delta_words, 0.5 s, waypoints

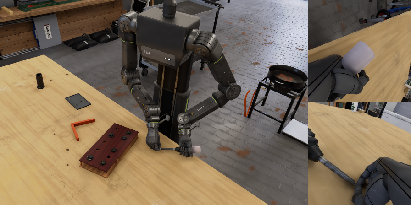R 105 1030 1060, 36 93 -9, -26 0 -97, 0, tips 15 33 90, 16 44 92, 5 37 55, -8 35 49, -18 34 45. L 236 974 971, -22 -12 -97, -37 -91 19, 0, tips 29 -53 86, 17 -30 59, 5 -29 59, -8 -25 55, -18 -24 53. Base. Camera 1787, 4 57 82, 100 -8 0

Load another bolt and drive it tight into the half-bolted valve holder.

R down 1 tipaway 0t501504499i501496498m500500499r499501499l500500499 L left 10 down 1 away 4 tipaway 0t499498499i501490488m500491490r498491488l500491485 B500500500
